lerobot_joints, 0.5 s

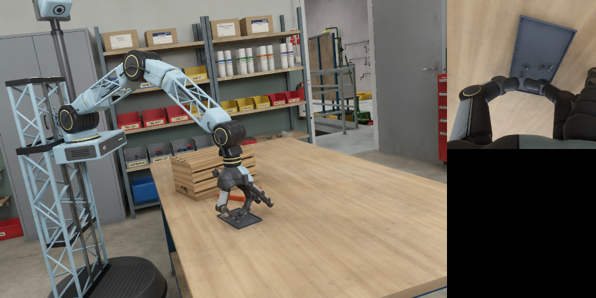R joints 29 65 -8 64 7 52 -80, 767 -478 785, -3 -2 -100, 73 68 -4, 6, tips 0 -16 158, 30 125 157, 0 14 160, -30 124 157. Torso joints 505. Base. Camera 860 -1593 1250, -10 97 -20, 99 7 -13
{"j1.pos": 29.3, "j2.pos": 65.0, "j3.pos": -8.1, "j4.pos": 64.3, "j5.pos": 6.9, "j6.pos": 51.6, "j7.pos": -79.8, "grip.pos": 4, "thumb_x.pos": 0.0, "thumb_y.pos": -15.9, "thumb_z.pos": 157.5, "index_x.pos": 30.3, "index_y.pos": 125.0, "index_z.pos": 156.5, "middle_x.pos": 0.0, "middle_y.pos": 13.6, "middle_z.pos": 160.2, "ring_x.pos": -30.3, "ring_y.pos": 124.3, "ring_z.pos": 157.1, "t1.pos": 505.3, "forward.pos": 0.0, "left.pos": 0.0, "turn_left.pos": 0.0}

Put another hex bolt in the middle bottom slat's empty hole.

{"j1.pos": 29.6, "j2.pos": 66.0, "j3.pos": -7.5, "j4.pos": 63.9, "j5.pos": 6.4, "j6.pos": 50.9, "j7.pos": -81.6, "grip.pos": 4, "thumb_x.pos": 0.0, "thumb_y.pos": -15.8, "thumb_z.pos": 157.6, "index_x.pos": 30.3, "index_y.pos": 125.6, "index_z.pos": 156.3, "middle_x.pos": 0.0, "middle_y.pos": 13.6, "middle_z.pos": 160.2, "ring_x.pos": -30.3, "ring_y.pos": 123.5, "ring_z.pos": 157.9, "t1.pos": 505.3, "forward.pos": 0.0, "left.pos": 0.0, "turn_left.pos": 0.0}
